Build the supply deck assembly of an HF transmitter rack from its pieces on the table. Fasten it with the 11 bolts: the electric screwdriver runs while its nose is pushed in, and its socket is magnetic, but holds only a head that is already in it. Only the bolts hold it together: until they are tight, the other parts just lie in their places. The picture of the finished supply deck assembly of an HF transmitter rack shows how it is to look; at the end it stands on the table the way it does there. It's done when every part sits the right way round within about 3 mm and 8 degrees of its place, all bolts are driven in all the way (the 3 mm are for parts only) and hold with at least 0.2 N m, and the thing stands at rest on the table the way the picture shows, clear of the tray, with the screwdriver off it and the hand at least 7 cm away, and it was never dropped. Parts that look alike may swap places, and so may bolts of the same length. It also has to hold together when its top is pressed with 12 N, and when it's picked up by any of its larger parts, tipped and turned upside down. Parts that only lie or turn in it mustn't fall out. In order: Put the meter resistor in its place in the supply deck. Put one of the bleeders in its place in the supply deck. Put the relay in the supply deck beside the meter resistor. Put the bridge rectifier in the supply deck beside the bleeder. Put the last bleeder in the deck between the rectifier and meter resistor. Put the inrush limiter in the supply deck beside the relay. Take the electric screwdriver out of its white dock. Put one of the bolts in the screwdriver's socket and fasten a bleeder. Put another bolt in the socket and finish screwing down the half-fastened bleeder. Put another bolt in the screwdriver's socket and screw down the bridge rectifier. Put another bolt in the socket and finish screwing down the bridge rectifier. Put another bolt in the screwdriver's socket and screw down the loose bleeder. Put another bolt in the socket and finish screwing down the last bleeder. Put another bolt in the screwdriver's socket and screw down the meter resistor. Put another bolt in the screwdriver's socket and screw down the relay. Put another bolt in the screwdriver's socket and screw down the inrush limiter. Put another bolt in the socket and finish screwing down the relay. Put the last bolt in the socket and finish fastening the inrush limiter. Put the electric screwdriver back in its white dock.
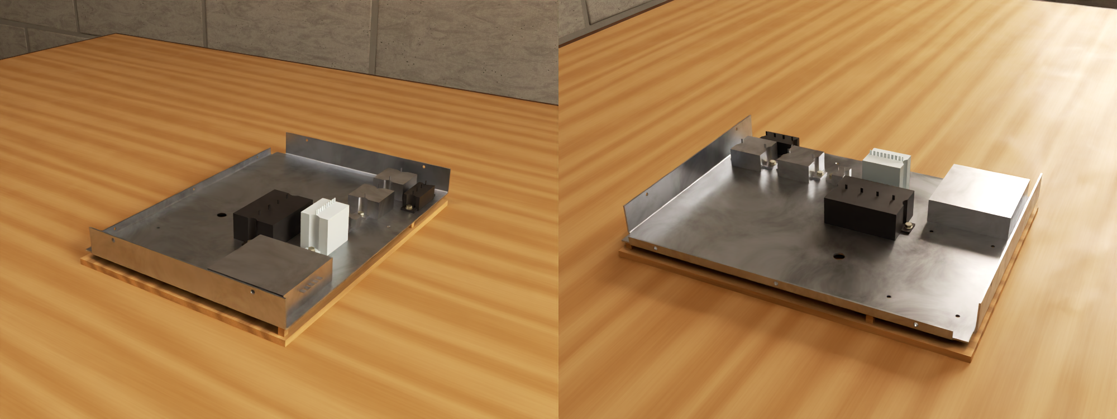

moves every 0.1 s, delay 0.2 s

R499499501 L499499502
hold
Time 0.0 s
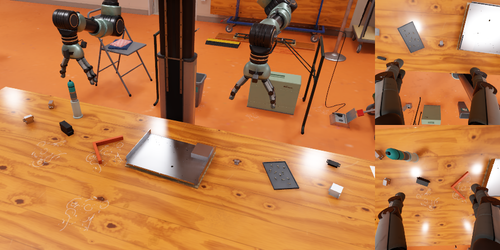C535 R387640533500600500595500468126t500425646i512574647m488574647e411607604 L559636484500600500406500533126t500575645i512426647m488426647e591573557

hold
R500500502 L500498501
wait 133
B505498500
B516492500
B531486500
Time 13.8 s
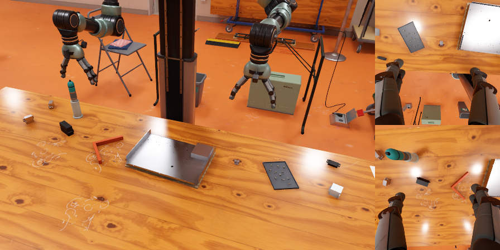C535 R388640533500600500595500468126t500425646i512574647m488574647e411607604 L559636484500600500406500533126t500575645i512426647m488426647e591573556

B541481500
B545479500
B539481500
B527487500
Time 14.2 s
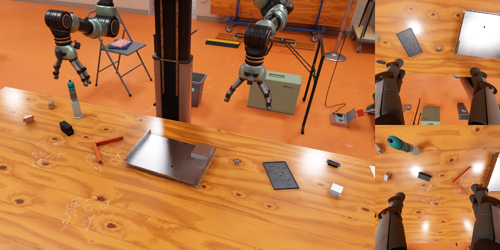C535 R378640523500600500595500468126t500425646i512574647m488574647e399607592 L549636474500600500406500533126t500575645i512426647m488426647e579574544

B511495500
hold
hold
hold
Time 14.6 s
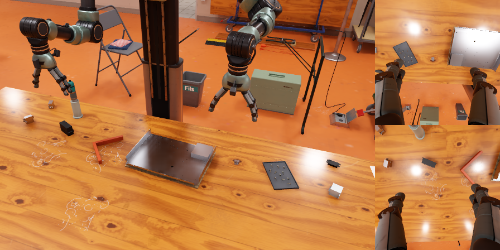C535 R368641513500600501595500468126t500425646i512574647m488574647e394607587 L539636464501600501406501533126t500575645i512426647m488426647e574572539

hold
hold
hold
L499499502
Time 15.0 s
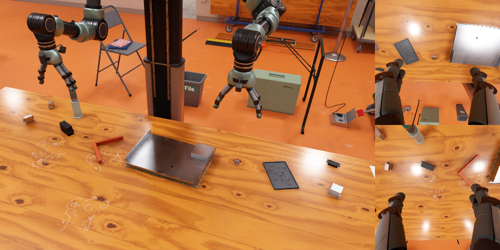C535 R371640515500600500595500468126t500425646i512574647m488574647e394607586 L543636467500600500405500533126t500575645i512426647m488426647e573574539

hold
hold
hold
hold
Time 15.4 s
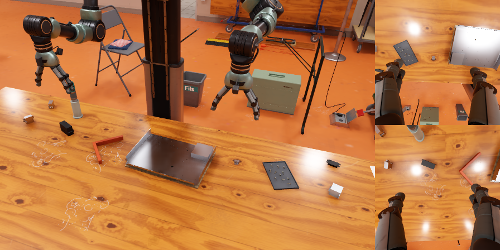C535 R370640515500600500595500468126t500425646i512574647m488574647e394607586 L541636466500600500406500533126t500575645i512426647m488426647e574573539

hold
hold
hold
hold
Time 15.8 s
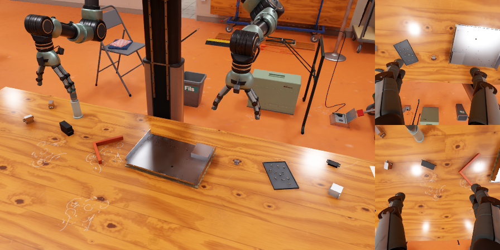C535 R370640515500600501595500468126t500425646i512574647m488574647e394607586 L542636466500600500405500533126t500575645i512426647m488426647e573573539

R500499502
hold
hold
hold
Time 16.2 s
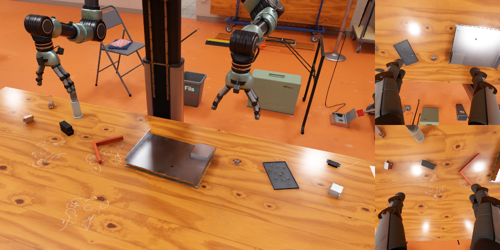C535 R370640515500600500595500468126t500425646i512574647m488574647e394607586 L542636466500600500406500533126t500575645i512426647m488426647e574573539

hold
hold
hold
hold
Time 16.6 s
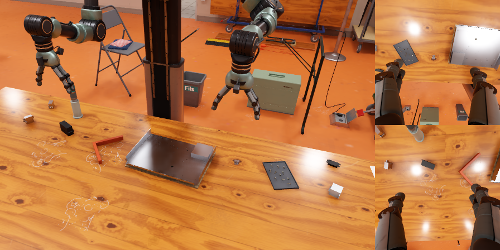C535 R370640515500600500595500468126t500425646i512574647m488574647e394607586 L542636466500600500406500533126t500575645i512426647m488426647e573573539

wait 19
L500502502t500494500i500506500m500506500
L501511505499499500500t500488500i500512500m500512500
L504523508499498501500t500488500i500512500m500512500
L507535511498497501500t500490500i500511500m500511500
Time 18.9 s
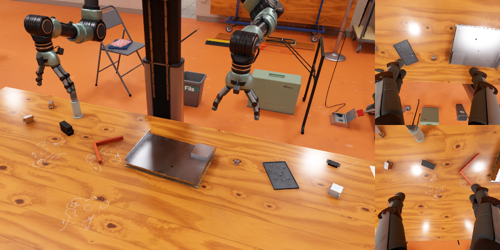C535 R370640515500600500595500468126t500425646i512574647m488574647e394607586 L542638466500600500405500533125t500571646i512430647m488430647e573574539

L508544513498496501500t500493500i500511500m500511500
L509548515498496500500t500495500i500511500m500511500
L510548516499497499500t500495500i500511500m500511500
L509549516499498498500t500494499i500511497m500511497
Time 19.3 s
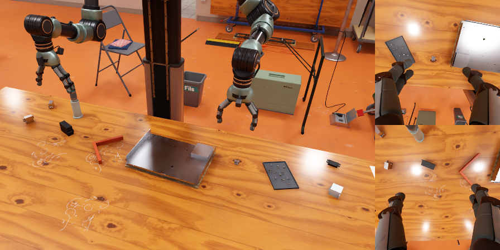C535 R370640515500600500595500468126t500425646i512574647m488574647e394607586 L545657471499600498404500527094t500558646i512447647m488447647e570580546

L509549515500499498500t500492499i500511493m500511493
L509549515500500498500t500492500i500513487m500513487
L508549514500500498500t500491498i500512487m500512487
L506546511501500498500t500491494i500511491m500511491
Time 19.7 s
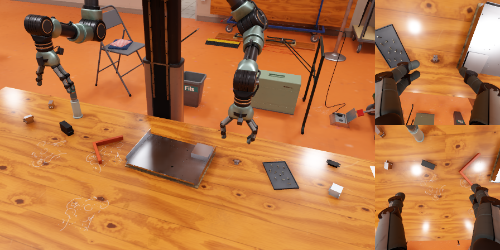C535 R370640515500600500595500468126t500425646i512574647m488574647e394607586 L550678477501600498403501526071t500550645i512462640m488462640e562590551

L504541507501500498500t500491491i500509496m500509496
L501531503t500489488i500502499m500502499
L500521502t500489489i500504499m500504499
L499510501t500491493
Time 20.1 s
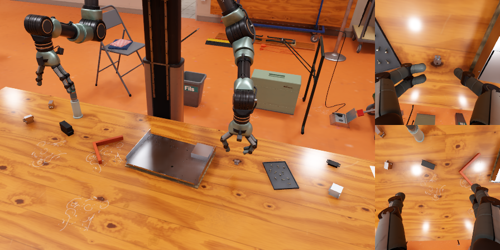C535 R370640515500600500595500468126t500425646i512574647m488574647e394607586 L552696480503600500403503526047t500537636i512473631m488473631e551597549

Lt500493497
L500499502t500500502i500501500m500501500
Lt500504503
Lt500498500
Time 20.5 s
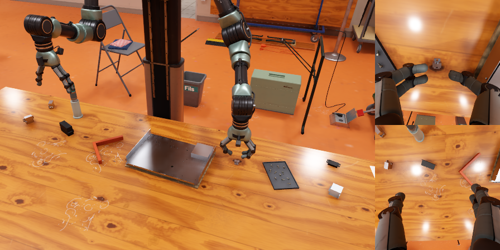C535 R370640515500600500595500468126t500425646i512574647m488574647e394607586 L552699480503600500403503526035t500528629i512476630m488476630e549598548

Lt500496498
hold
hold
hold
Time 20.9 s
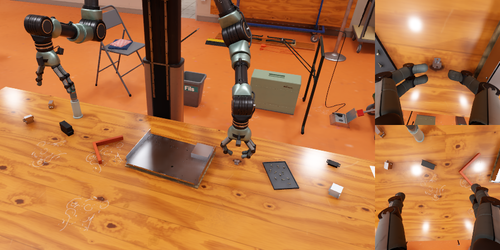C535 R370640515500600500595500468126t500425646i512574647m488574647e394607586 L552699481503600500403503526033t500526629i512476631m488476631e549598548

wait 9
L500505500
L500515499500501500500
L499518499
L499516500
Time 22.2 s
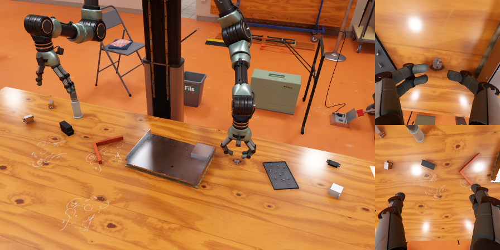C535 R370640515500600500595500468126t500425646i512574647m488574647e394607586 L552701480503600500403503526033t500526629i512476631m488476631e547598546

L499512501
L500507501
L500503501
hold
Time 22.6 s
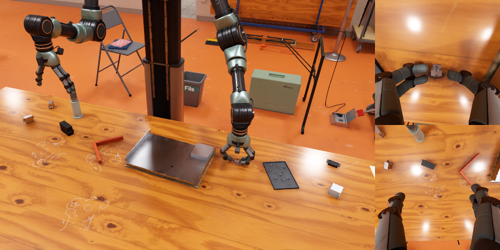C535 R370640515500600500595500468126t500425646i512574647m488574647e394607586 L552707480503600500404503526033t500526629i512476631m488476631e543599542

hold
hold
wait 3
L500500502
hold
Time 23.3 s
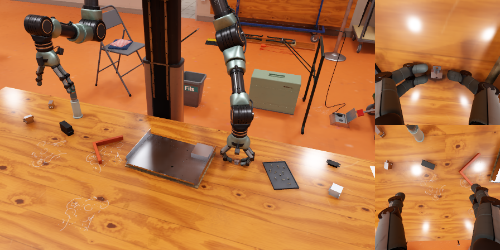C535 R370640515500600500595500468126t500425646i512574647m488574647e394607586 L552708480503600500404503527033t500526629i512476631m488476631e542599541

L499500501
Lt500493500i500507500m500507500
Lt500489500i500511500m500511500
Li500510500m500510500
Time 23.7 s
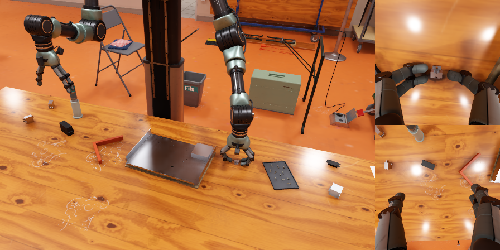C535 R370640515500600500595500468126t500425646i512574647m488574647e394607586 L552709480503600500404503526032t500525629i512476631m488476631e542599541

Lt500501499i500501499m500501499
R500499501 Lt500501499i500500499m500501499
L500500501m500500499
Lt500498499i500502499m500502499
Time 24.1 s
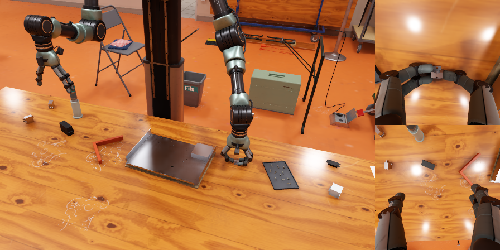C535 R370640515500600500595500468126t500425646i512574647m488574647e394607586 L552709480503600500404503527018t500519629i512484630m488484630e542599541

Lt500498500i500503500
Lm500502500
L500500501t500498500i500502500m500502500
Lm500503500
Lt500498500
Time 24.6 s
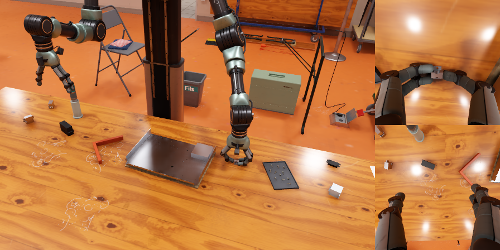C535 R370640515500600500595500468126t500425646i512574647m488574647e394607586 L552709480503600500404503527015t500517628i512486630m488485630e542599541

Li500502499
hold
Lt500497499
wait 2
Lt500498500
Lm500503499
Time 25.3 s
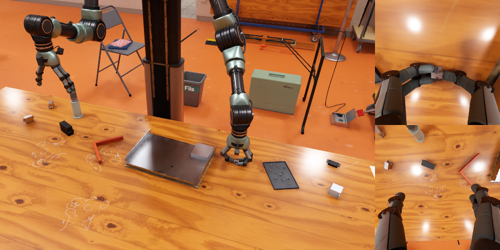C535 R370640515500600500595500468126t500425646i512574647m488574647e394607586 L551709480503600500404503527014t500516628i512486630m488486630e542599541

Li500502500
hold
hold
Li500502499
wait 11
L500498501
L501489501
L500478501t500497499
L498465502500501500500
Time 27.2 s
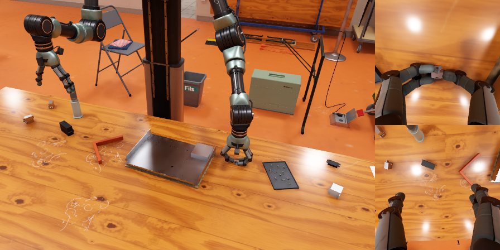C535 R370640515500600501595500468126t500425646i512574647m488574647e394607586 L552708480503600500404503527013t500517629i512486630m488486630e543599542

L494458504500505500500
L480467508501516501500i500503499
L466482512502527501500
L459494514502532501500
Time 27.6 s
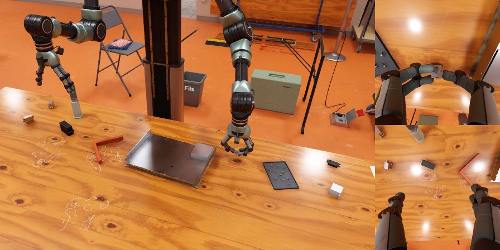C535 R370640515500600500595500468126t500425646i512574647m488574647e394607586 L548693481503600499407503537013t500516629i512486630m488486630e552597552

L456498514502533501500
L456500515501533502500
L456500515501534502500
L457499516500533501500
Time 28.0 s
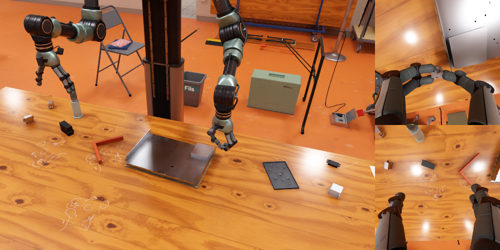C535 R370640515500600501595500468126t500425646i512574647m488574647e394607586 L530692487502600501434501575013t500516629i512487630m488486630e545601558

L457499516499533501500
L456499516499533501500
L455499515499532501500
L452499516499533501500
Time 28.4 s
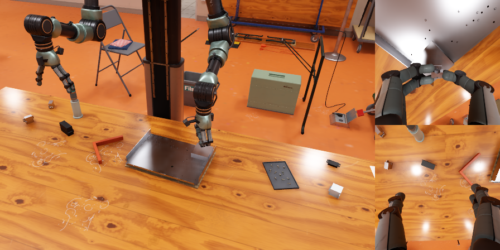C535 R370640515500600500595500468126t500425646i512574647m488574647e394607586 L512692493500600500478500597013t500516629i512487630m488486630e533606565

L453500516498532500500i500502499
L455503515498531500500
L460508514498527500500
L475516509499516500500
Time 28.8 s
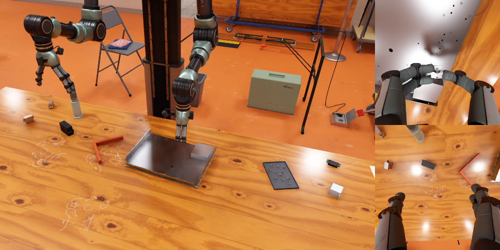C535 R370640515500600500595500468126t500425646i512574647m488574647e394607586 L491693500499600498525502597013t500516629i512487630m488487630e516608573

L492521503
L501519500500501500500
L502511501
L501505501
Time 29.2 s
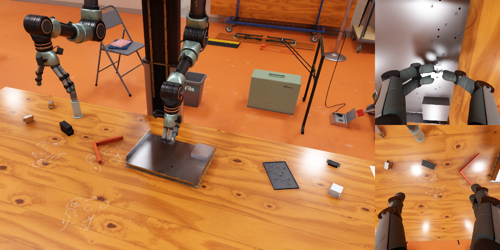C535 R370640515500600500595500468126t500425646i512574647m488574647e394607586 L485700502499600497539503592013t500516629i512487630m488487630e510608572

hold
hold
hold
hold
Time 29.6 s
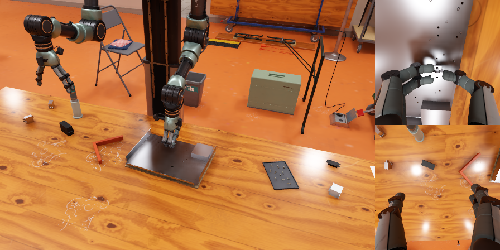C535 R370640515500600500595500468126t500425646i512574647m488574647e394607586 L485702502499600497539503592013t500516629i512487630m488487630e510608571

hold
hold
hold
hold
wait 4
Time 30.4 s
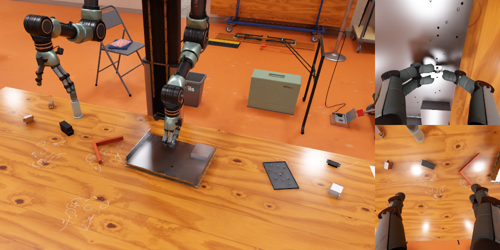C535 R370640515500600500595500468126t500425646i512574647m488574647e394607586 L485702502499600497539503592013t500516629i512487630m488487630e510608571

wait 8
Lt500497498
Lm500502500
hold
Lt500497499
Lm500503498
hold
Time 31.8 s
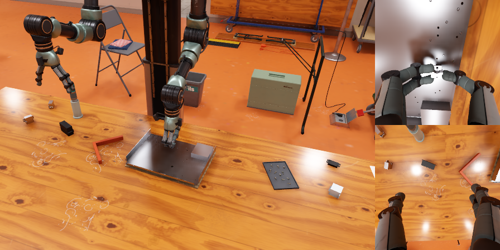C535 R370640515500600500595500468126t500425646i512574647m488574647e394607586 L485702502499600497539503592013t500516628i512487630m488486631e510608571

hold
Lm500502499
hold
L501501500500501500500
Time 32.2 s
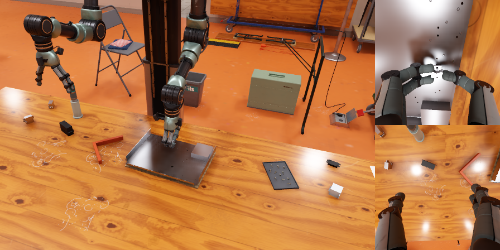C535 R370640515500600500595500468126t500425646i512574647m488574647e394607586 L485702502499600497539503592013t500516629i512486630m488487630e510608571

L501504498
L501505498
L501504500
L501502501
hold
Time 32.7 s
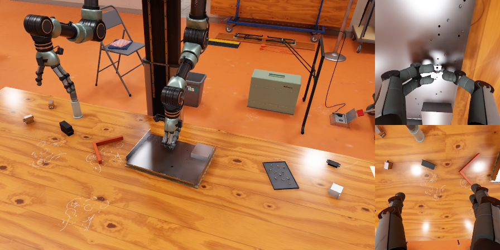C535 R370640515500600500595500468126t500425646i512574647m488574647e394607586 L485704501499600498540503592013t500516629i512486630m488487630e510608570

hold
Lm500502500
Li500503499
hold
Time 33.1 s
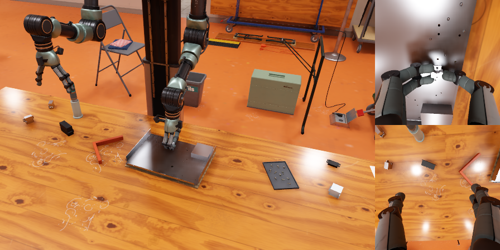C535 R370640515500600500595500468126t500425646i512574647m488574647e394607586 L485704501499600497540503592013t500516629i512486630m488487630e510608570

hold
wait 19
L500500501
L500501501499500499500
L500502501
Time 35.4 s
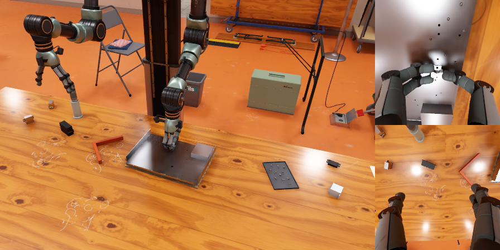C535 R370640515500600500595500468126t500425646i512574647m488574647e394607586 L485704501499600497540503592013t500516629i512487630m488486631e510608570

L500502501
L500501501
L501501501
L501501501
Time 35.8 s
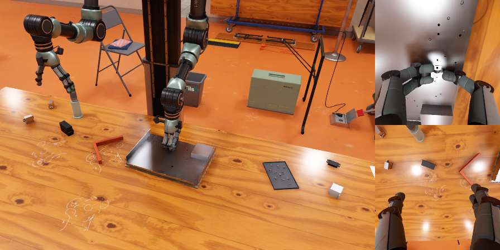C535 R370640515500600500595500468126t500425646i512574647m488574647e394607586 L485705501500600497540503592013t500516629i512487630m488486631e509608569

L501501501
Lm500502499
L501501501
hold
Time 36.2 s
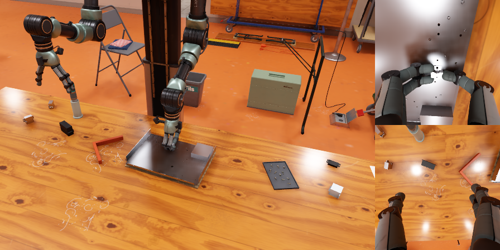C535 R370640515500600500595500468126t500425646i512574647m488574647e394607586 L485705501500600496540503592012t500516629i512487630m488486631e509608569

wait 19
Lm500501500
hold
hold
hold
Lt500499499i500501499
Lt500501500i500501500m500501500
Lt500502500i500499500m500498500
Lt500503500i500497500m500497500
Lt500504500i500495500m500495500
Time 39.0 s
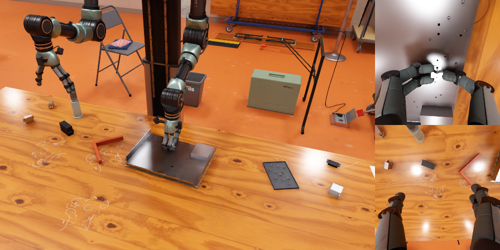C535 R370640515500600500595500468126t500425646i512574647m488574647e394607586 L485705501500600496540503592014t500517628i512486630m488486631e509608569

hold
Lt500503501i500496501m500496501
hold
Lt500502501m500497501
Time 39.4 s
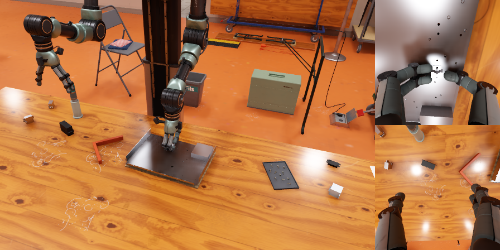C535 R370640515500600500595500468126t500425646i512574647m488574647e394607586 L486705501500600497540503592022t500520628i512482630m488482630e509608569

Lt500502501i500498501
Lt500502501
L500500501
L500499501
L500497501
L500493501m500500501
L500489501t500499500m500500499
L500485501
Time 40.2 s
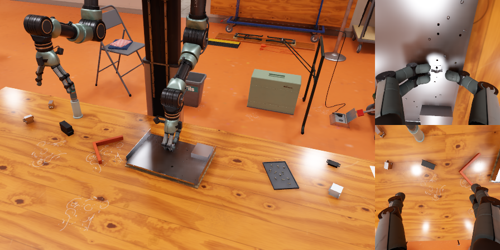C535 R370640515500600500595500468126t500425646i512574647m488574647e394607586 L485705501500600497540503592025t500522629i512480631m488480631e509608570

L500482501
L500479501t500499501
L501477501m500500501
L501481501
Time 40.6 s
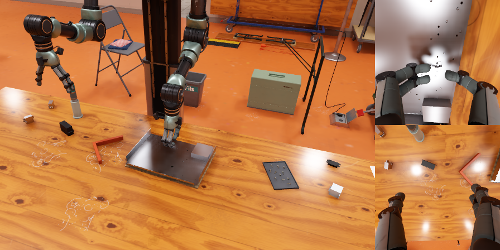C535 R370640515500600500595500468126t500425646i512574647m488574647e394607586 L485698501500600496540503592024t500521629i512480631m488480630e510608573

hold
hold
hold
hold
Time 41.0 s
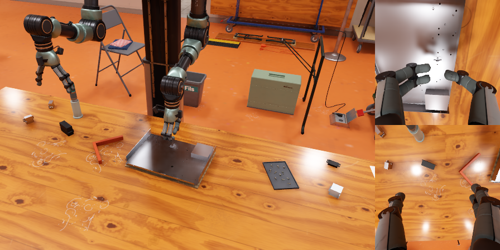C535 R370640515500600500595500468126t500425646i512574647m488574647e394607586 L486692502500600496540503592024t500521630i512480631m488480631e510608575

L500499501
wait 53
R500500502t500504500i500496500m500496500 L501498500499500500500
R495504509501500498500t500512500i500488500m500488500 L502494498498504500500
R489510517502500497500 L503489495496509500500
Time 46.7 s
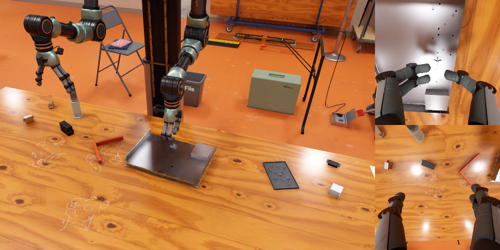C535 R370640515500600500595500468126t500425646i512574647m488574647e394607586 L485692502500600497540503592024t500521630i512480631m488480631e510608575

R483516527503501495500t500510499i500490499m500490499 L504483492494513499500
R478520534504502493500t500507499i500489499m500489499 L506478489492517499500
R475524538505503491500t500506500i500489500m500489500 L507474487490521498500
R474526538505505491500t500506500i500488500m500488500 L507473486489522498500
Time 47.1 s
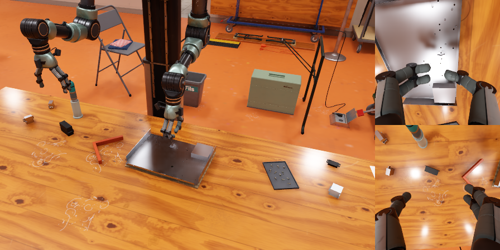C535 R363647525507600505594495467101t500440645i512558647m488558647e381607597 L487685497499599488556510582024t500521630i512480631m488480631e513607578

R474526539505507491500t500506500i500487500m500487500 L508473485489523497500
R476524538505508492500t500507500i500488500m500488500 L508474486490523496500
R476525539506510492500t500508500i500488500m500488500 L508474485490524496500
R476526538505512493500t500509500i500488500m500488500 L508474486490523496500
